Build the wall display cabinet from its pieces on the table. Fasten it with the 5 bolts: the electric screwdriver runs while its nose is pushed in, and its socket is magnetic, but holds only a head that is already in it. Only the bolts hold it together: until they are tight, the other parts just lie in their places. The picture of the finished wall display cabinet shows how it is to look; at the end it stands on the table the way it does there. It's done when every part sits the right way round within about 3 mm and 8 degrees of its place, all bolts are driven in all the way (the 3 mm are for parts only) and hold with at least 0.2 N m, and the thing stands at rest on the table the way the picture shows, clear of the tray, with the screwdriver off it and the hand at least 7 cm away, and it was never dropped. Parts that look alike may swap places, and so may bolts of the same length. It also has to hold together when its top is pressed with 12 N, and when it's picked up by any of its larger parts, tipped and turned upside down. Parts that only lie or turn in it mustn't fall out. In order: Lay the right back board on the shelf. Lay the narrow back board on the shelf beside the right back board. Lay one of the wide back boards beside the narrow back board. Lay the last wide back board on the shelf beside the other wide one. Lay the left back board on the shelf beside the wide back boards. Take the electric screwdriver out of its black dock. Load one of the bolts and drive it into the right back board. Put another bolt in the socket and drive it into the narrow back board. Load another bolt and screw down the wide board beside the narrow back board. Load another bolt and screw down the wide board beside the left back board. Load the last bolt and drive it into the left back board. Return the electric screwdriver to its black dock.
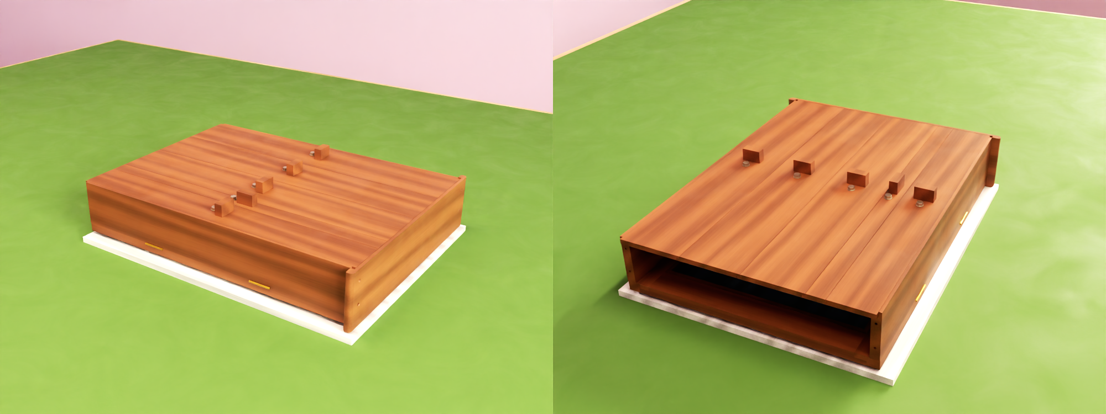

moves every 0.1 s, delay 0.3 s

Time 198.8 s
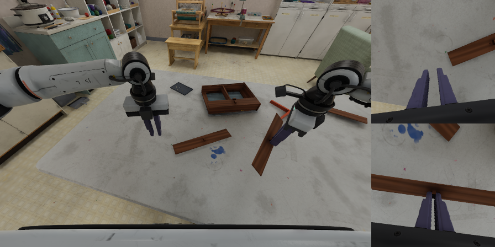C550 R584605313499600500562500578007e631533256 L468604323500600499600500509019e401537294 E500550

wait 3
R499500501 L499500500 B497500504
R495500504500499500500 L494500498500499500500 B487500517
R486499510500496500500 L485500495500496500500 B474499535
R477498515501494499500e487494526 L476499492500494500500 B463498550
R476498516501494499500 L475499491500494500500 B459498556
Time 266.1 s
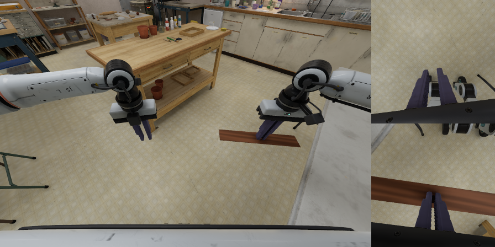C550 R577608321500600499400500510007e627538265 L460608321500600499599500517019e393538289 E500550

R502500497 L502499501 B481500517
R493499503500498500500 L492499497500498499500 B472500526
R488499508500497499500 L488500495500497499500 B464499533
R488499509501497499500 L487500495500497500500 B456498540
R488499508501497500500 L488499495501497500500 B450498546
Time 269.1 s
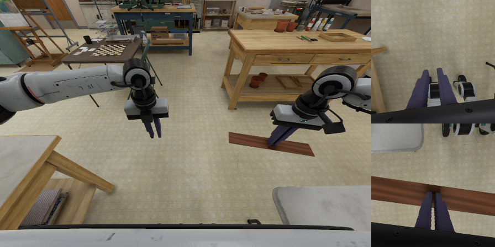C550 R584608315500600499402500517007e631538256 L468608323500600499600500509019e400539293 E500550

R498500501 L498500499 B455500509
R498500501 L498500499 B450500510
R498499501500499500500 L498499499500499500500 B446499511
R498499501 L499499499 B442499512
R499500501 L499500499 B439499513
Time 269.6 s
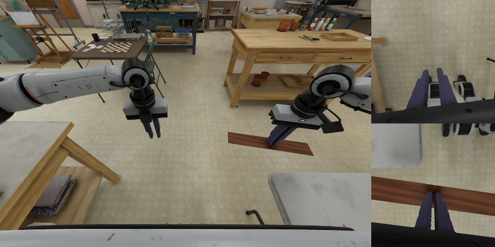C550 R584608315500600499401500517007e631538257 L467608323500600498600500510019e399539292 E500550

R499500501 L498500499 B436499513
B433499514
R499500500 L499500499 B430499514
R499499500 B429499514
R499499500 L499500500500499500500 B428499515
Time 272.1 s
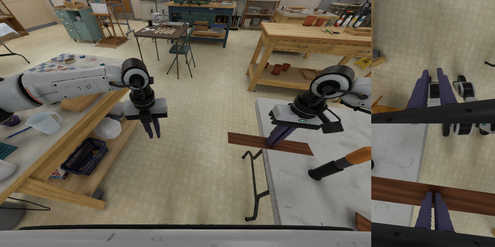C550 R584608316500600499401500517007e631538257 L467608323500600499600500510019e399539293 E500550

R496500504499499500500 L496500499500499500500 B490500518
R488499509500496500500 L487499496500497500500 B481499532
R481499513500495499500 L479499493500495500500 B472499545
R478499514501495499500e488497523 L478499492500495500500 B465499556
R478499513501495500500 L479500492500495500500 B460498565
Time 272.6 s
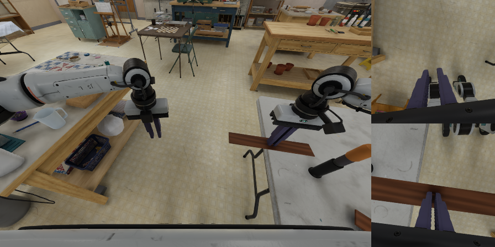C550 R584608315499600498401500517007e631538257 L467608323500600498599500510019e399539292 E500550

R482499511501495500500 L482500493500495500500 B457497570
R487500508500496500500 L487501494500497500500 B456497572
R493499506 L493500497500498500500 B457497571
R498500502 B460497567
R504500498 L504499501500501501500 B465498560
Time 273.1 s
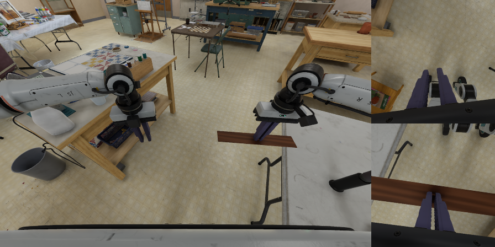C550 R574610323500600498400501507007e625540268 L457610319501600499598500519019e391540286 E500550

R510501495501502501500 L509500504500503501500 B471498550
R515501492500504501500 L514500506500504500500 B478499538
R519500488500505501500 L519500507500504500500 B486500524
R521500486500506500500 L522500508500505500500 B494500510
R521501485499506500500 L523501508499506501500
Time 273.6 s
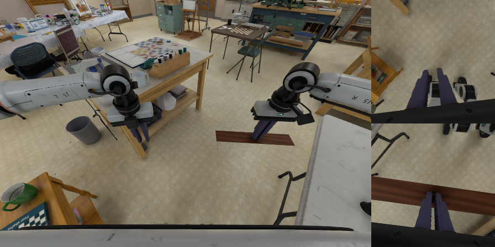C550 R573610323500600499400500507007e625540269 L457610320500600499598500519019e391540287 E500550

R518501487499504500500 L519501506499505501500
R511500491500503500500 L511500503500503500500
R504499496 L504499501
R501500498 L502500501
R501500500
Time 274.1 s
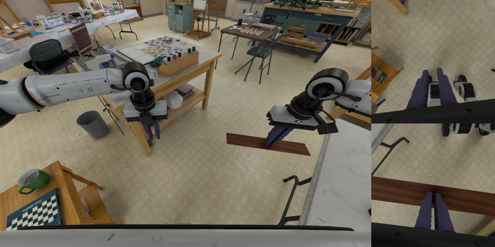C550 R583610316499600499401500516007e631539257 L467610323499600498600501510019e400540293 E500550

hold
hold
hold
hold
hold
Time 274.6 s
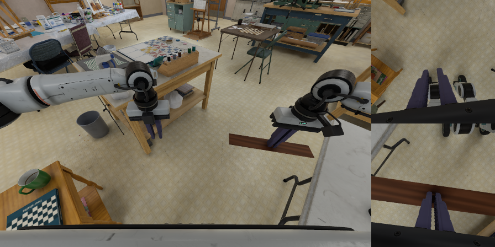C550 R585610315500600499402500518007e632539255 L468610324500600499600500509019e401541294 E500550

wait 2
B499500501
R499500501 L499500500 B494500506
R495500503500499500500 L495500499500499500500 B486500513
R491499506500497500500 L490499496500497500500 B477500522
R488499508500496500500 L486499495500496500500 B468499531
R486499510501496500500 L485500495500497500500 B460498539
R486499509501497500500 L486500495500497500500 B453498545
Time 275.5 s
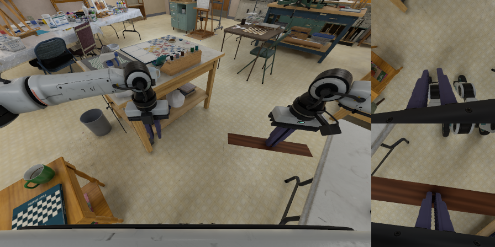C550 R583610315499600499401500517007e631539256 L467610323500600498599500510019e401540295 E500550

R487499508501497500500 L487499495500497500500 B446498551
R488499507500497500500 L487499495500497500500 B441497556
R489499506500497500500 L489499495500497500500 B437496560
R491500506501498500500 L492500496500497500500 B434496564
R493500505501498500500 L493500497 B432496566
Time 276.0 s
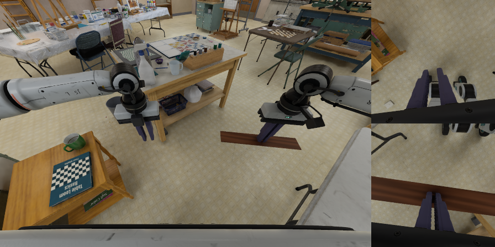C550 R576610321500600499400500510007e629540264 L459610321500600498599500516019e396541294 E500550

R494500503 L494500498 B431496567
R496500502 L496500499500499501500 B431496567
B432496565
R502500499 L502499500500500500500 B435496563
R505500498 L505499501500501500500 B439496559
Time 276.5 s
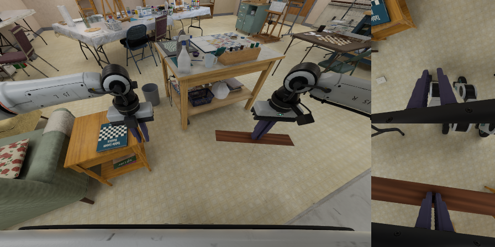C550 R572610324500600499400500506007e626540270 L455610319501600498598500520019e392541292 E500550

R506500497500501500500 L506500502 B444497555
R508500496500502500500 L507501503500502500500 B449498549
R509500495500502500500 L509501504500502500500 B455498543
R511500494499503500500 L511500504500503500500 B463498536
R513501493499503501500 L513500505500503501500 B471499528
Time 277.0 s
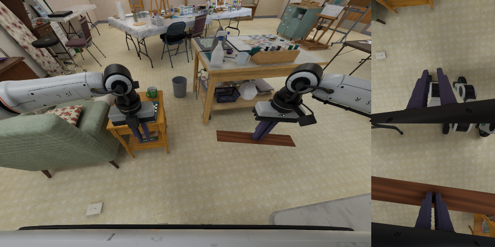C550 R574610323500600499400500508007e626540269 L457610320500600499598500519019e392541292 E500550

R513501492500503501500 L513500506500503500500 B480500520
R513500491500504500500 L514500505500503500500 B489500511
R514500490500504500500 L515501505500504500500 B495500502
R515501489499504500500 L516501506500504500500 B494500493
R515500488499504500500 L516500504500504500500 B488501484
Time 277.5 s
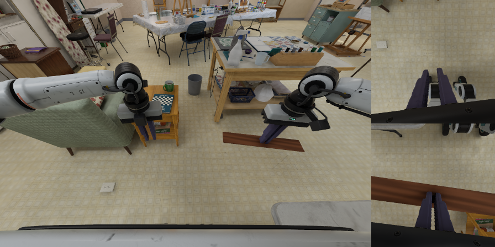C550 R580610319499600499401499513007e629540262 L463610322500600499599500514019e396541292 E500550

R514499487500504500500 L516499503500504500500 B480501475
R514499486501504500500 L516499503500504500500 B472501466
R516500486500504500500 L517499503500504500500 B465501457
R515500486500504500500 L518499502501504500500 B459502449
R514500487500504500500 L517499502501504500500 B454502442
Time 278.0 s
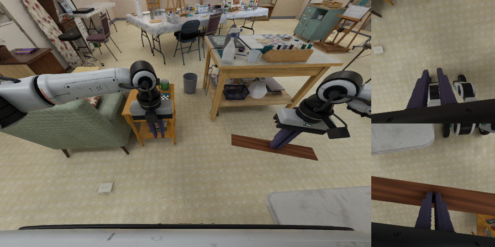C550 R588610312500600499402500521007e632539256 L472610324500600498600500506019e402541295 E500550

R512499488500504500500 L514500502501504500500 B450503436
R511499489500503500500 L513500501500503500500 B446503430
R509500490500502499500 L511500501500503500500 B442504426
R508500492500502499500 L510499500 B439504423
R506499493500502500500 L507499501501502500500 B437505421
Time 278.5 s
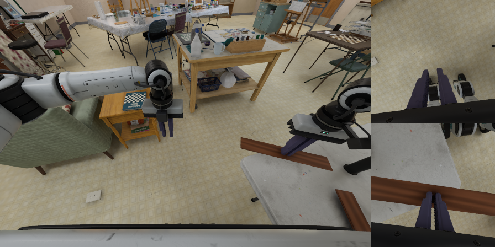C550 R595610305499600499404499528007e635538249 L480610326500600498600500499019e409541299 E500550

R504499495500502500500 L505500501 B437505419
R502499497 L503500500 B437505419
L501500500500500499500 B438505421
R499500501 L499500500 B440504423
R497500503499499500500 L496500500 B443504427
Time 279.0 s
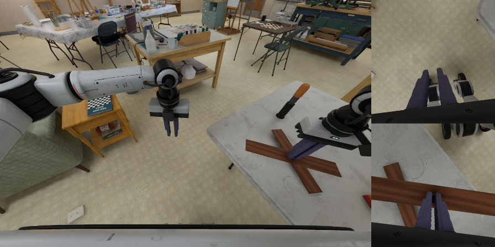C550 R599610302499600499405500531007e636538244 L485610327499600499600501495019e413541301 E500550

R496500504 L494501500500499500500 B446504431
R494499506500498500500 L492501500500498500500 B450503436
R492499508 L490500499500498500500 B455502443
R491500510500497499500 L489500499500497500500 B461502450
R489500511500497499500 L487500499500497500500 B468501458
